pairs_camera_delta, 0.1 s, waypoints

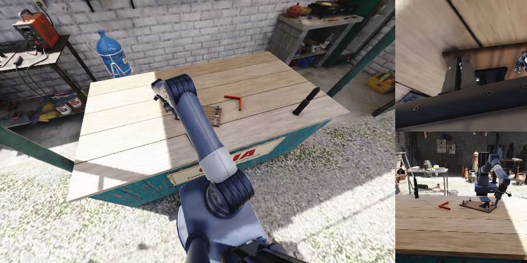R -149 -126 904, 29 55 79, 2 -82 57, 5. Base. Camera 1469, 0 -57 -82

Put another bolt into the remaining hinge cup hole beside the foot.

position x=+0 y=+1 z=+2 rotation rx=-0.1 ry=+0.0 rz=+0.0 grip=-5 | base forward=+0 left=+0 turn_left=+0.0
